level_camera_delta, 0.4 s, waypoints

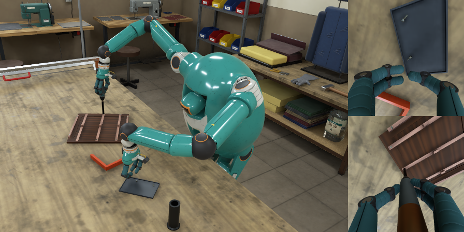R -373 734 1644, -11 99 -1, -39 -6 -92, 19, tips 0 -19 143, 12 17 145, -12 19 145. L -138 856 1080, 2 99 17, -50 16 -85, 7, tips 0 13 129, 12 -12 131, -12 -11 131. Base. Camera 890, 2 47 88, 100 -5 0

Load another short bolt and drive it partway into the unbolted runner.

R500502500500500500485t500526487i500478490m500478491 L500500500500500500499t500500500i500500500m500501500 B500500500
